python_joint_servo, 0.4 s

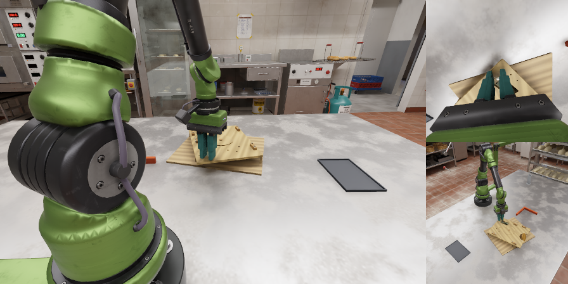R joints 27 19 6 125 -14 42 -4, 310 -120 51, 0 0 -100, 43 90 0, 16. Camera -174 -122 314, 90 -2 -43, -3 -100 -1
arm.servo_j([0.464, 0.327, 0.105, 2.178, -0.248, 0.741, -0.072])
arm.gripper.move(0.016)

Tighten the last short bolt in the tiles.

arm.servo_j([0.523, 0.329, 0.164, 2.177, -0.280, 0.743, -0.353])
